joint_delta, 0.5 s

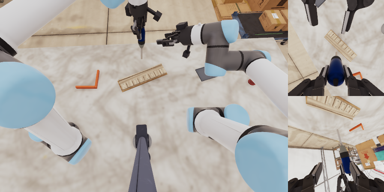R joints -3 -27 141 153 43 -27, 425 -129 318, 46 71 -53, -73 65 22, 67. L joints 33 11 81 92 87 -81, 458 -20 333, -2 -6 -100, -91 42 0, 36. Camera -100 -3 841, 41 -2 -91, -6 -100 0

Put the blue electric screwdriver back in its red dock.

R603679461707487412499 L501504491495500501490
